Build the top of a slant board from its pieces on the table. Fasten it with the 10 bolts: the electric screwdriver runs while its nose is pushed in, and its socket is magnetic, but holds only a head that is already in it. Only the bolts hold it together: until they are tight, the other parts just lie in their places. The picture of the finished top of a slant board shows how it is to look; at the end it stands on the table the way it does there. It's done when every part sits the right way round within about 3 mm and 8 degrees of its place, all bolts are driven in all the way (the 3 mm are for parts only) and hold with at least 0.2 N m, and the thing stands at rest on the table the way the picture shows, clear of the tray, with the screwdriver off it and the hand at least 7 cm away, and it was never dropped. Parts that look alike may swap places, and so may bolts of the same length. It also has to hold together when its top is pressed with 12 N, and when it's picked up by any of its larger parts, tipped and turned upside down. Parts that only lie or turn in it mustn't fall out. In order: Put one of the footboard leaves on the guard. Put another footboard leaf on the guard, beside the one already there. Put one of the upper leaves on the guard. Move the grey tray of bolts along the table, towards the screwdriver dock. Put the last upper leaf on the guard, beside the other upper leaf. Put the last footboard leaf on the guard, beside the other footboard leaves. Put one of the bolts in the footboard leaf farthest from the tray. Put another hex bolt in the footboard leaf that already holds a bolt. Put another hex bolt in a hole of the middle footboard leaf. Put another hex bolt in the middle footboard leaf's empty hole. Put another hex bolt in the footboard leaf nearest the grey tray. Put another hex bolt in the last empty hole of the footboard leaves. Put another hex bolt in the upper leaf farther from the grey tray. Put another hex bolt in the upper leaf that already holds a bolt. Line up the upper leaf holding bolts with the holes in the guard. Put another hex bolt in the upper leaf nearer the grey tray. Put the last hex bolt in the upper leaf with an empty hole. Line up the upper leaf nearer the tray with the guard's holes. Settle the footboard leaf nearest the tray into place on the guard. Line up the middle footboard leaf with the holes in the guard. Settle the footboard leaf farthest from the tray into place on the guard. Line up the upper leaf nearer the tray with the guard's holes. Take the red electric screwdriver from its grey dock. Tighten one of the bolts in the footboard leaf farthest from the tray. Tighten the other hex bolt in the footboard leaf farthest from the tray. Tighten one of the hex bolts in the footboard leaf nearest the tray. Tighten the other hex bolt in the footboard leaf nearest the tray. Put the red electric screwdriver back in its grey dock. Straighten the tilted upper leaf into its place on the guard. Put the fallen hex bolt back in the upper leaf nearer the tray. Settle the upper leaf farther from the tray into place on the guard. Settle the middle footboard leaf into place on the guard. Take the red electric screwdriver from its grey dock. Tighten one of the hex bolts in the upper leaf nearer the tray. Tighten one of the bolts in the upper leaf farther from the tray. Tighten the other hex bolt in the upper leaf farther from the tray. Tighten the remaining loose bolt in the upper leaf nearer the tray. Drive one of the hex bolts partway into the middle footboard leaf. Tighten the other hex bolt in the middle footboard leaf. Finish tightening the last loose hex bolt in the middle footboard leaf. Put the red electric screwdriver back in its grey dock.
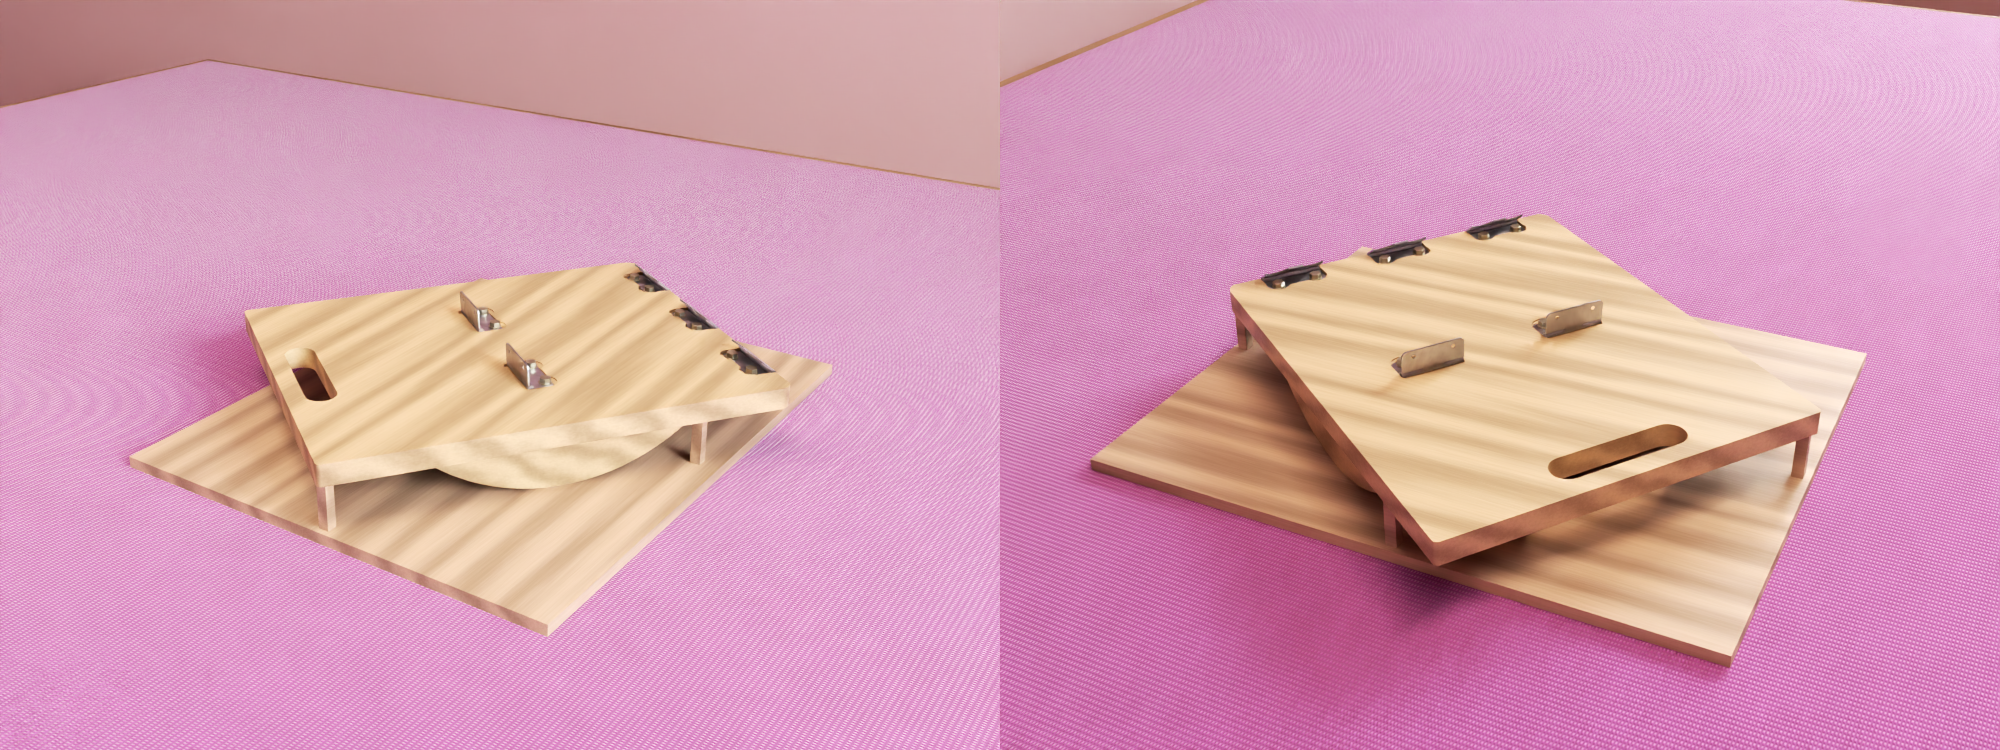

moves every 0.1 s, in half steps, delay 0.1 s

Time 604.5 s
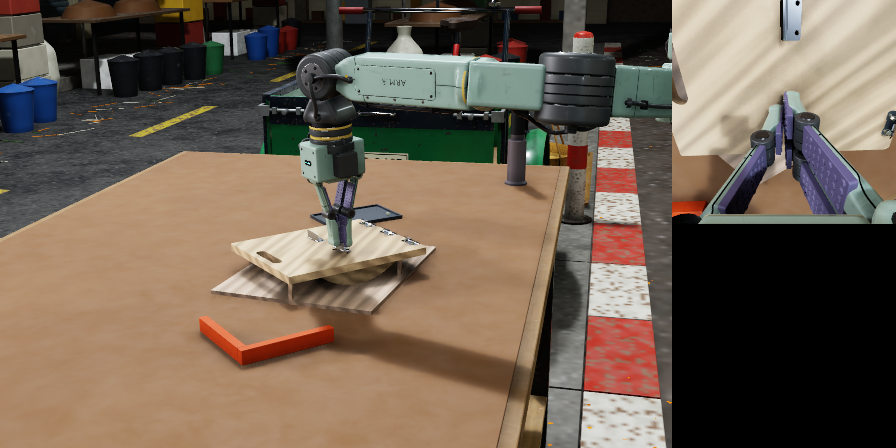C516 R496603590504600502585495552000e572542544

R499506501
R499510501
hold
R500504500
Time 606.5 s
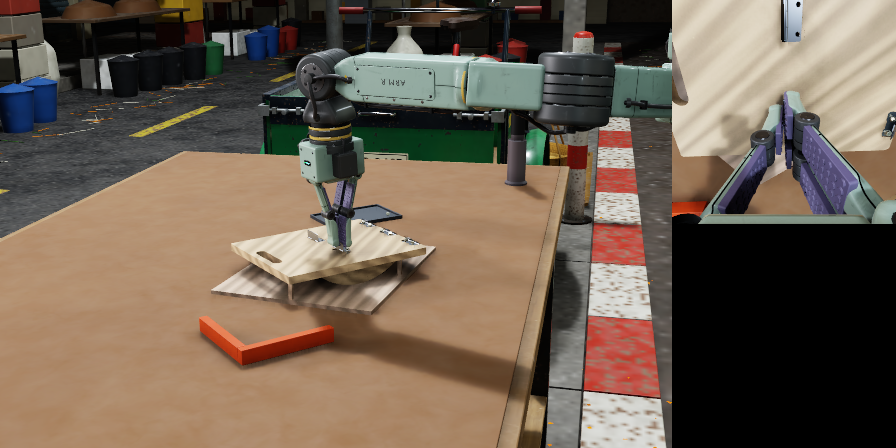C516 R496603590504600502585495552000e572542544

hold
hold
hold
hold
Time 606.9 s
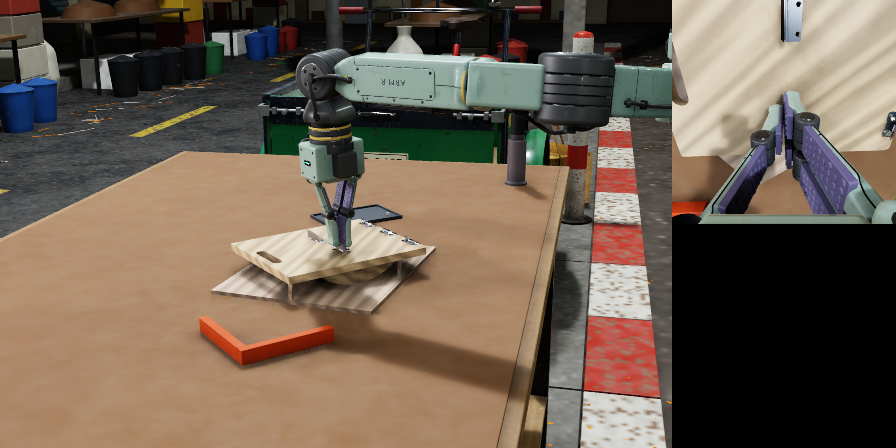C516 R496603590504600502585495552000e572542544

R500500497
hold
hold
hold
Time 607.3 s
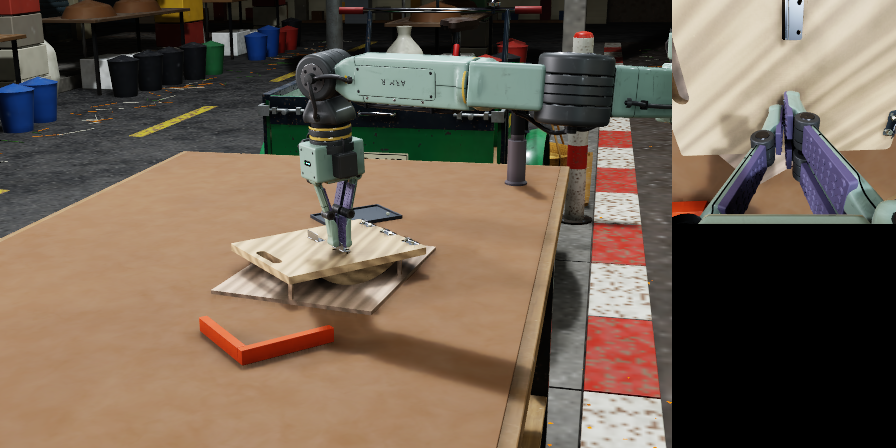C516 R496603590504600502585495552000e572542544

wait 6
R500500500500500497500
hold
R500500500500500497500
hold
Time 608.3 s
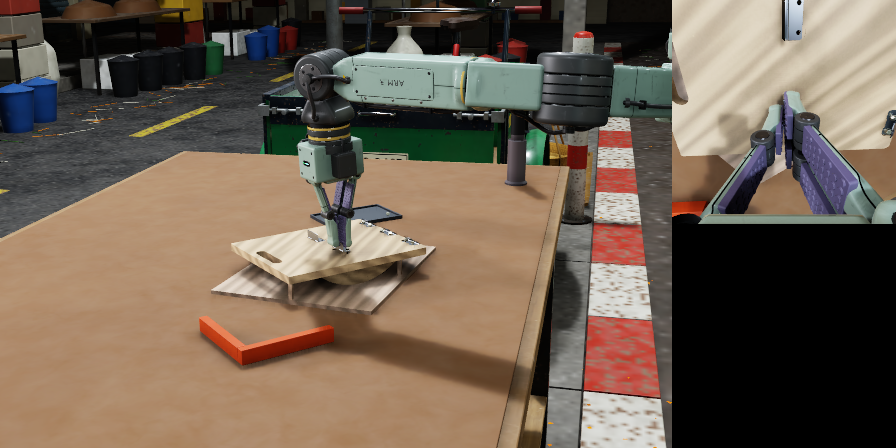C516 R496603590505600503585494552000e571542544

hold
hold
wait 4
R501500501501500501500
R503500500504500504500
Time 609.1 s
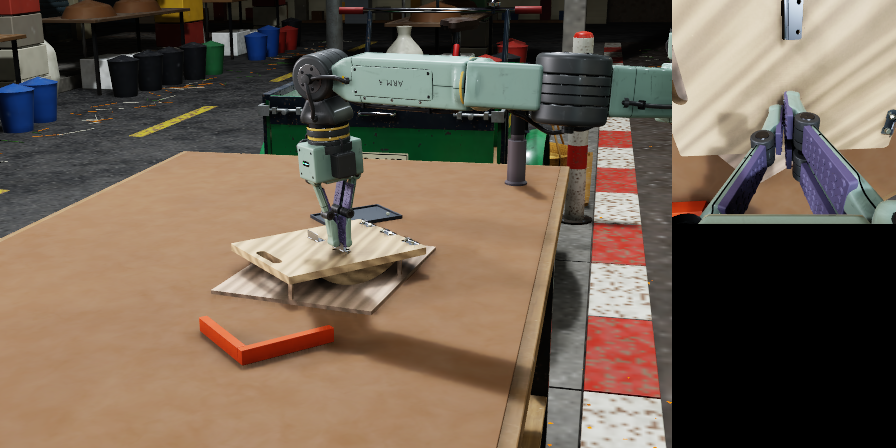C516 R496603590506600503585494552000e571542544

hold
hold
hold
hold
hold
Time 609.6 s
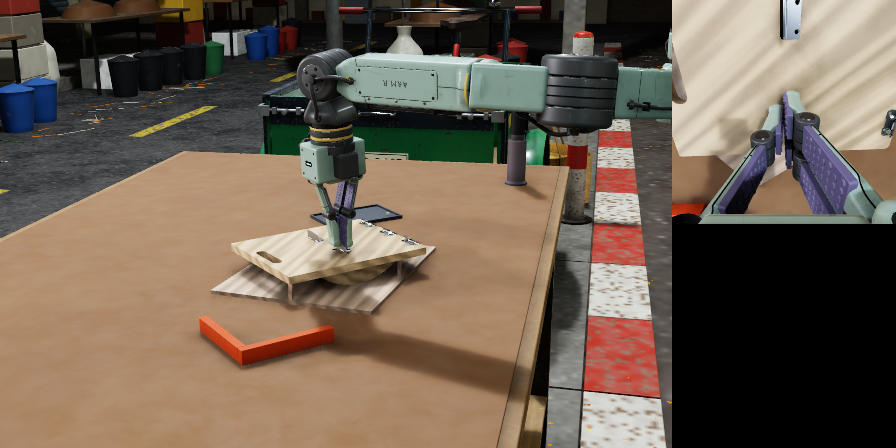C516 R496603590504600504585494552000e572543543

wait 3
R500500500497500500500
R499500501
R499498501499500499500
R500498500499500499500
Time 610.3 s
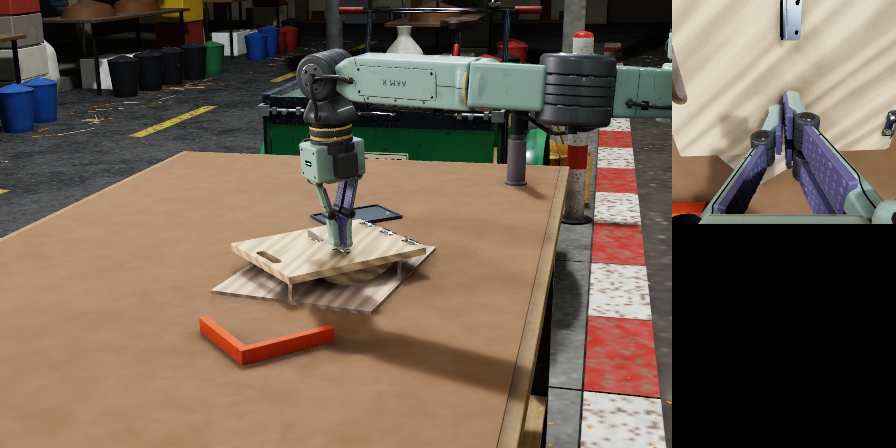C516 R496603590504600503586495552000e572543543

R500500500
hold
hold
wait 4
R500504500
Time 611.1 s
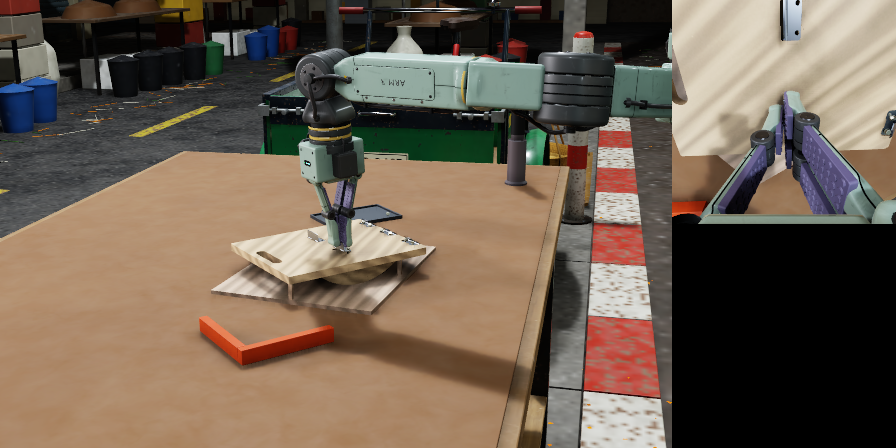C516 R496603590505600502585495552000e572542544

R500508500
R500508500
hold
hold
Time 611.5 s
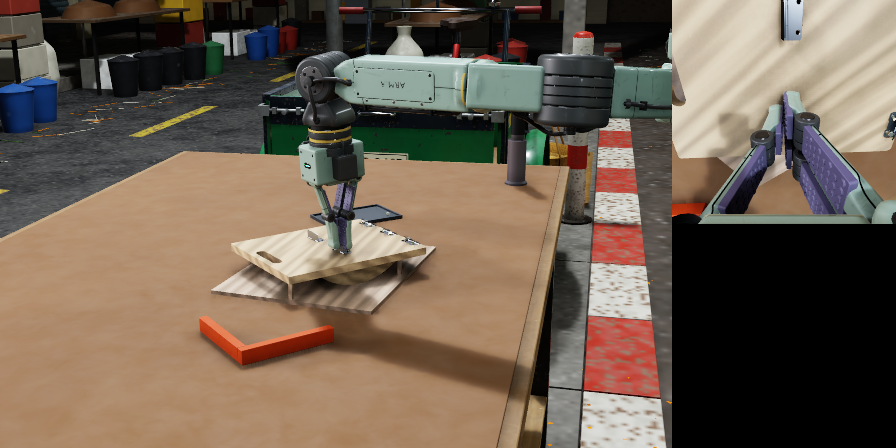C516 R496604590505600502585495552000e571543544

hold
hold
hold
hold
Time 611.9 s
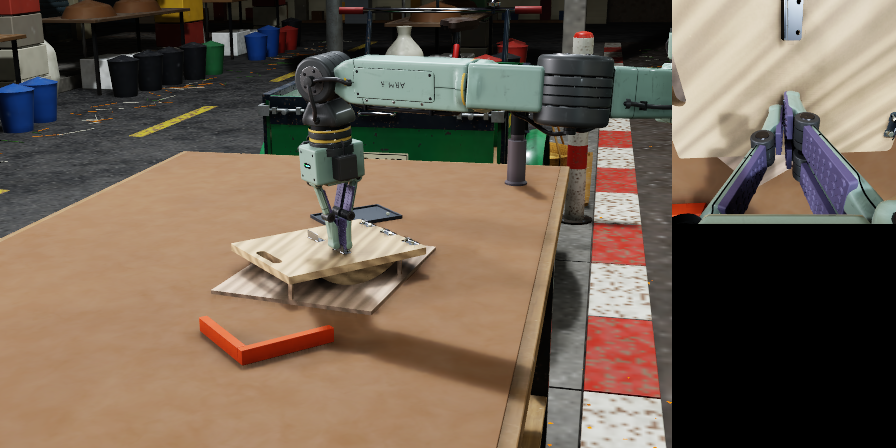C516 R496604590505600502585495552000e571543544

hold
R500502500501500501500
R500502500504500501500
R500502500506500503500
